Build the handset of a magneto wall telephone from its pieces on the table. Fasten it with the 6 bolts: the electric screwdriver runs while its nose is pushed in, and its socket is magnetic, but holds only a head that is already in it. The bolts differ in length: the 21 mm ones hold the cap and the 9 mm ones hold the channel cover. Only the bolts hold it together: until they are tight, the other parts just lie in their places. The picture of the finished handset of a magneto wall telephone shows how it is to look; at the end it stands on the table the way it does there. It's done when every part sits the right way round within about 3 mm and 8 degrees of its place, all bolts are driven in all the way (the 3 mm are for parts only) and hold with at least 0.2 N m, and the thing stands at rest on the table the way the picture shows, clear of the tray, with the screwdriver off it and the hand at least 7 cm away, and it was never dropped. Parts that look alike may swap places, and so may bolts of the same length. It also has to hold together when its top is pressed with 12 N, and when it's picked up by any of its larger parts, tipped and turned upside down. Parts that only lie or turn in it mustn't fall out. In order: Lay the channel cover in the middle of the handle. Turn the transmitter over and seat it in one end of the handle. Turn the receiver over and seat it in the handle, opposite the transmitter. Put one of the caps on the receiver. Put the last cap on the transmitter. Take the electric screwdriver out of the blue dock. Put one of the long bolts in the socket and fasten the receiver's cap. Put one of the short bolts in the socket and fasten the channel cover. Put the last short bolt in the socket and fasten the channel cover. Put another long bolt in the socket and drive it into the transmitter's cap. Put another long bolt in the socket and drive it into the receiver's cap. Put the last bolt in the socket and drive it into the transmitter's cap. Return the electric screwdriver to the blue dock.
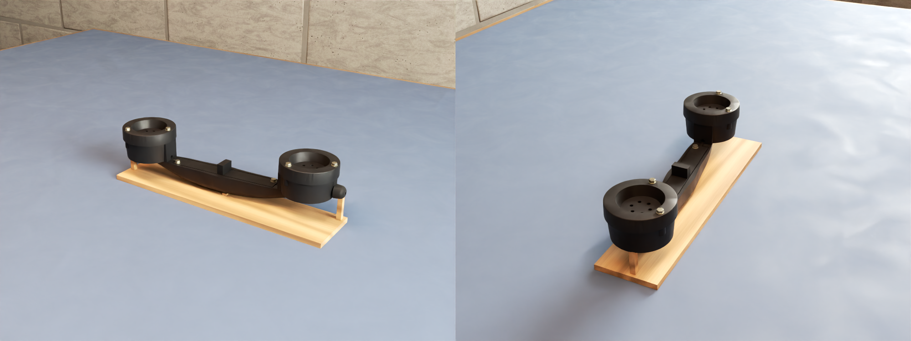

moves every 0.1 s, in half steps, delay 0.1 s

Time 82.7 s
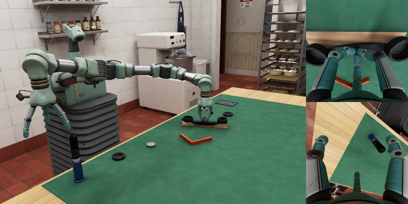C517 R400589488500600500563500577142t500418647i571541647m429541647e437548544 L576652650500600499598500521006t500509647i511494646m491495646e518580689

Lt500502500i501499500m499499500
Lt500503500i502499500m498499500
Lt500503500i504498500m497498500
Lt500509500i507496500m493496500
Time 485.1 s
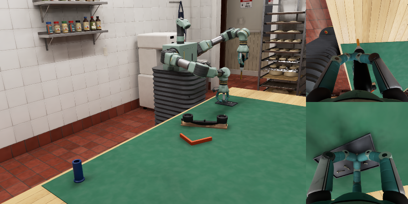C517 R631664763500600501510499600000t500492630i507504630m494504629e580588718 L684597825499600500598500478028t500493638i496484643m458502643e677541895

R498494498t500500501i498499500m501500501
R498490498t500501500m501500500
R498484498i498499499
R498478500m502499499
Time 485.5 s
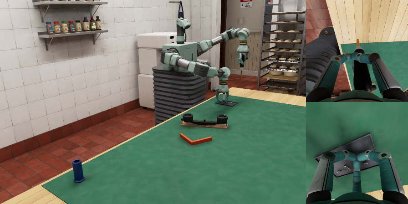C517 R631663763500600501510499600000t500491631i507504631m494504630e580587718 L684597825499600500598500478028t500493638i496484643m458502643e677541895

R498476500
R498474500
R498474500
R498476500
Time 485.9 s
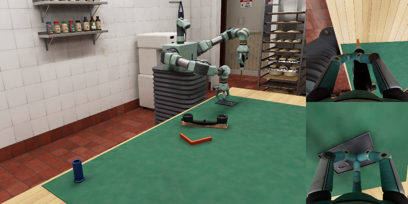C517 R631659763500600501510499600000t500491631i507504631m494504630e580585717 L684597825499600500598500478028t500493638i496484643m458502643e677541895

R498480500
hold
hold
hold
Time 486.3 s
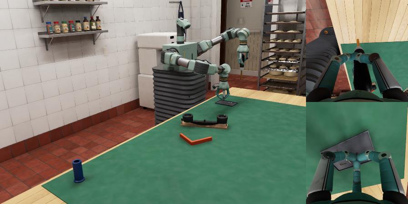C517 R631657763500600501510499600000t500491631i507504631m494504630e580583717 L684597825499600500598500478028t500493638i496484643m458502643e677541895

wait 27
R496490501503480493500 L493492491498506500500
R494480501510450484500 L487490480498512502500
R494472499513426476500 L479486465496520503500
R493468497514414470500 L473484455497526505500
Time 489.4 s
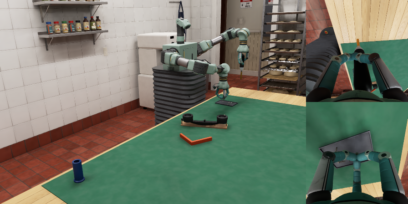C517 R631655763504600504494496600000t500491631i507504631m494504630e578583716 L684597823499600499597501475028t500493638i496484643m458502643e677541894

R493468497511412466500 L468480446495534505500
R495466497509410464500 L467476438495538505500
R498466498504412461500 L464476432493542505500
R498466498500412460500e445488472 L461476429493542505500
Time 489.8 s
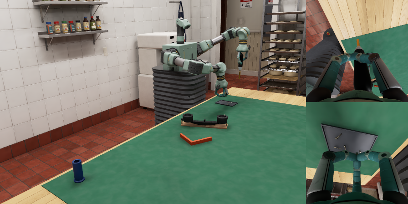C517 R631650763518597516445496584000t500491631i507504631m494504630e569581709 L679594814496600497590503457028t500493638i496484643m458502643e678539887

R495468495498416456500 L461476429491544505500
R495470493495416454500 L462474431491544505500
R494474489493418451500 L464474430491544505500
R496474488491420449500 L464476432491544505500
